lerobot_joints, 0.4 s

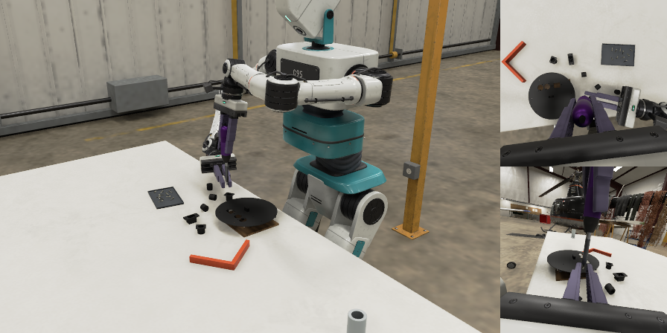R joints 19 63 -66 103 -4 35 -137, 370 -98 77, 29 95 -14, 96 -29 0, 12. L joints 94 -2 -87 97 -96 95 -78, 374 -87 209, 18 0 -98, 5 -100 1, 33. Torso joints 362. Base. Camera 1081 1237 751, -48 -79 -38, -85 52 -2
{"right_j1.pos": 19.0, "right_j2.pos": 63.0, "right_j3.pos": -66.1, "right_j4.pos": 103.2, "right_j5.pos": -4.4, "right_j6.pos": 34.8, "right_j7.pos": -137.0, "right_grip.pos": 10, "left_j1.pos": 93.7, "left_j2.pos": -1.9, "left_j3.pos": -86.6, "left_j4.pos": 97.4, "left_j5.pos": -95.9, "left_j6.pos": 94.6, "left_j7.pos": -78.2, "left_grip.pos": 26, "t1.pos": 362.2, "forward.pos": 0.0, "left.pos": 0.0, "turn_left.pos": 0.0}

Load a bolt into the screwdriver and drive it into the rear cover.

{"right_j1.pos": 17.3, "right_j2.pos": 64.2, "right_j3.pos": -65.2, "right_j4.pos": 102.2, "right_j5.pos": -3.8, "right_j6.pos": 37.0, "right_j7.pos": -138.1, "right_grip.pos": 10, "left_j1.pos": 93.8, "left_j2.pos": -1.9, "left_j3.pos": -86.5, "left_j4.pos": 97.4, "left_j5.pos": -95.9, "left_j6.pos": 94.7, "left_j7.pos": -78.2, "left_grip.pos": 18, "t1.pos": 362.4, "forward.pos": 0.0, "left.pos": 0.0, "turn_left.pos": 0.0}
